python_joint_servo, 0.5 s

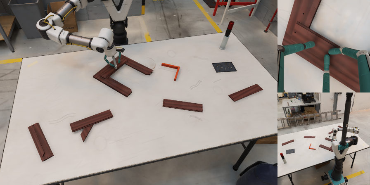R joints 79 48 -85 111 -89 84 -67, 395 -92 792, -20 17 -96, 59 -76 -26, 33, tips 0 -32 200, 7 16 195, -10 15 196. Torso joints 278. Base. Camera 1515 -193 1783, -64 15 -76, 22 97 1
arm.servo_j([1.371, 0.845, -1.484, 1.942, -1.548, 1.461, -1.170])
arm.gripper.move(0.033)
arm.move_thumb(0.000, -0.032, 0.200)
arm.move_index(0.007, 0.016, 0.195)
arm.move_middle(-0.010, 0.015, 0.196)
torso.move(0.278)
base.move(0.000, 0.000, 0.000)

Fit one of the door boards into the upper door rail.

arm.servo_j([1.259, 0.831, -1.352, 1.936, -1.598, 1.535, -1.174])
arm.gripper.move(0.062)
arm.move_index(0.039, 0.018, 0.201)
arm.move_middle(-0.034, 0.017, 0.200)
torso.move(0.280)
